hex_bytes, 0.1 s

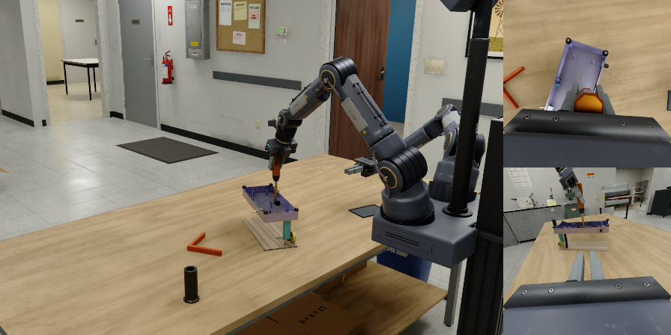R 416 606 2018, -87 11 -47, -47 1 88, 10. L 94 532 1831, -21 91 37, 87 0 49, 29. Base. Camera 793, 0 28 96, 100 -1 0

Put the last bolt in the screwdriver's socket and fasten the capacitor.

800800800800800800E908008008007F78017FAFF5800800800
